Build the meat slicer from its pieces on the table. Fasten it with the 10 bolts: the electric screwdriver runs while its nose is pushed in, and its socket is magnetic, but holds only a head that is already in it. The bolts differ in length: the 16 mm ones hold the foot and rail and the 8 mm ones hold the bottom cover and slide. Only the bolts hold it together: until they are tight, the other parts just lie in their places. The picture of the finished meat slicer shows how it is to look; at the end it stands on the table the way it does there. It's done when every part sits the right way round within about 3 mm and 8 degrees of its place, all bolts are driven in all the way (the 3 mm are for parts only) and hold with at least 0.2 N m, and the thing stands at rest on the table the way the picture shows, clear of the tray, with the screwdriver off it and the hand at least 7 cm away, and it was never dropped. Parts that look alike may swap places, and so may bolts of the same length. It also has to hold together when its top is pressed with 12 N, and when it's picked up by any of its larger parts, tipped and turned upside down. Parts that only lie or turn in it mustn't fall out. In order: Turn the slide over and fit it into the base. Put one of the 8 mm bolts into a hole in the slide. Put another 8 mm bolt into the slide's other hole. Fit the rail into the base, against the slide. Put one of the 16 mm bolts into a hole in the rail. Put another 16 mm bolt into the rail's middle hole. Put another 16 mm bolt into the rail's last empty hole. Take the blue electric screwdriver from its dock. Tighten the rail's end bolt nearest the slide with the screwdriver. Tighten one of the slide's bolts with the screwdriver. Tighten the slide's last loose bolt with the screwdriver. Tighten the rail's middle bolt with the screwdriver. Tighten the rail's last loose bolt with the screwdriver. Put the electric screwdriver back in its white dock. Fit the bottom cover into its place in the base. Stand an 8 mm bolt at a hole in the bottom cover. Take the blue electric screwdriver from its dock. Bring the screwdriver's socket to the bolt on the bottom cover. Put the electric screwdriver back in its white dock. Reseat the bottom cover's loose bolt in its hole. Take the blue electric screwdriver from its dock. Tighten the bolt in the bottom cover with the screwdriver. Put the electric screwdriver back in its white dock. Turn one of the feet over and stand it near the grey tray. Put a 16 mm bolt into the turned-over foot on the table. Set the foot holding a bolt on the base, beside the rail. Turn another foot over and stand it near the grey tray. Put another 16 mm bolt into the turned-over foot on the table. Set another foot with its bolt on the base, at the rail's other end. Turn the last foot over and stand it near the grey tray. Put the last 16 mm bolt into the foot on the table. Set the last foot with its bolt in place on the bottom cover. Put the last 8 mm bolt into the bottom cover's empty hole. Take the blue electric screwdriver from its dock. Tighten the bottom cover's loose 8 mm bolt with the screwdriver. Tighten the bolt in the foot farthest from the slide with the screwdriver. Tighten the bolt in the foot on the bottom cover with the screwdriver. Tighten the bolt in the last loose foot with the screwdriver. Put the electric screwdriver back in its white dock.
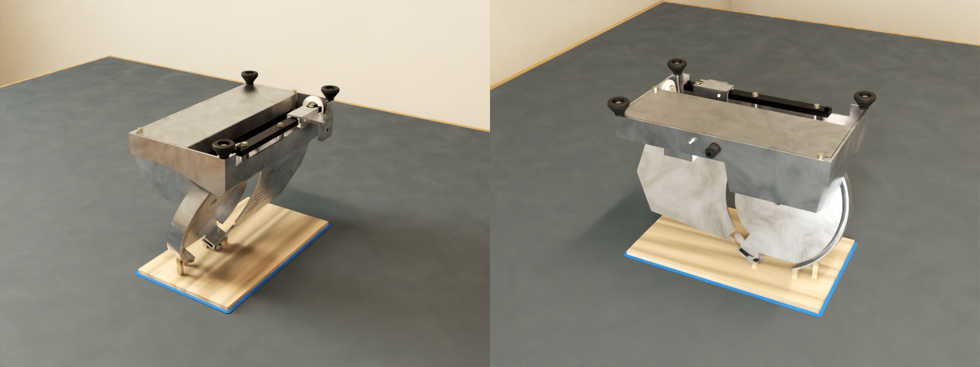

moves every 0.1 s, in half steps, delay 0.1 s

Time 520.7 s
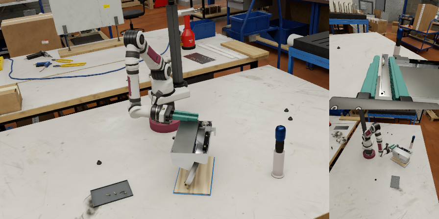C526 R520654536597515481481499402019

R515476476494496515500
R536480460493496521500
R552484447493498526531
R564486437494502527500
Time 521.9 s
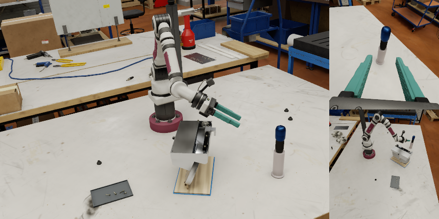C526 R560651508581552473472494404050

R568540485508512502500
R555540487504506500500
R543538487
R528528490500502500500
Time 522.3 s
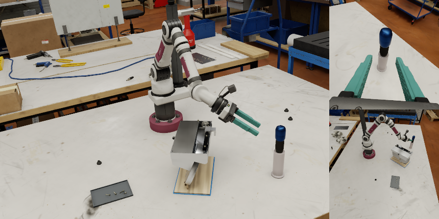C526 R574659505579554472467499406050

R517518494
R509512496
hold
hold
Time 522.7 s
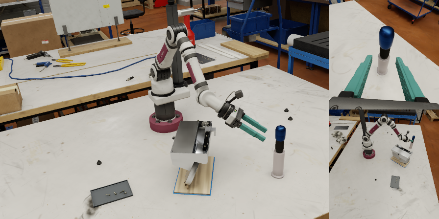C526 R577662504579555471466499406050

hold
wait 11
R503500499
R506504497
R513508493
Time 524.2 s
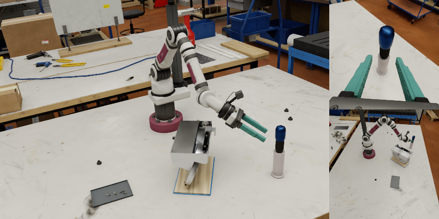C526 R578662503579555471466499406050

R522514489
R530518487
R536522485498500499500
R538524485
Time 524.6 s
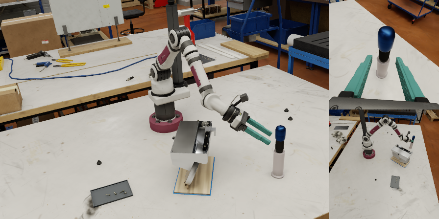C526 R582665501579555471466499406050

R536526485
R532522488
R525516491
R517510494
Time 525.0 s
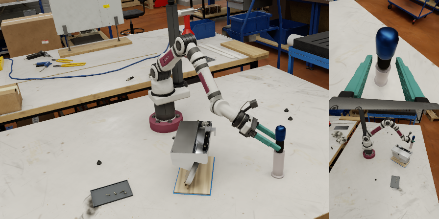C526 R590671498579554471467499406050

R509506496
R504502497
hold
hold
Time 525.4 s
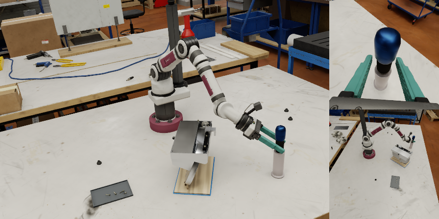C526 R592672497579554471466498406050

R500500500499500502460
R500500500499500502460
R502500501500500500460
R500500500500500500466
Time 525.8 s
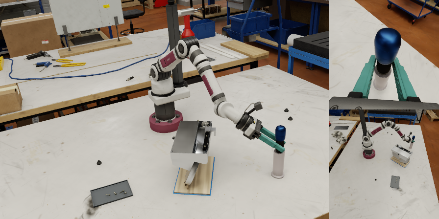C526 R592672497578555471466498406030

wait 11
R500498500
R501494498
R501484498
R500468500
R499452502
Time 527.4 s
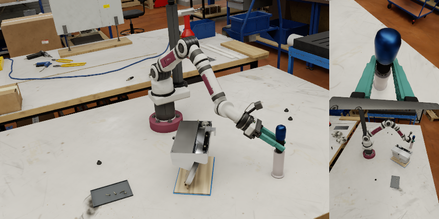C526 R592671497578555471466498406030

R500434500
R500422500
R500416500
R494416499
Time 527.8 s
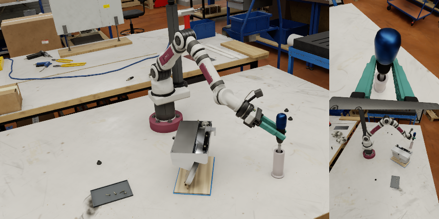C526 R592655497578555470466498406030

R479422500
R462430502498496499500
R443440505498494499500
R424448509498494499500
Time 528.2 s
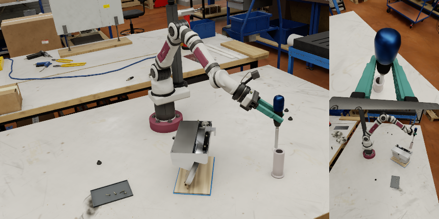C526 R588641497579555471467497406030

R413456513497494501500
R409462520499492502500
R408464527499492502500
R409466532500492500500
